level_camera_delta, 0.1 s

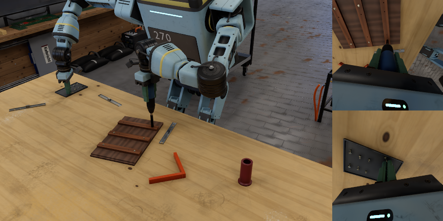R -538 821 1661, -1 100 0, -5 0 -100, 2. L -87 670 1286, 0 100 0, 63 -1 78, 35. Base. Camera 836, -2 50 87, 100 3 0

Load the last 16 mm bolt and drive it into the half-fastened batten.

R502496499499500499502 L500499500500500500465 B500500500
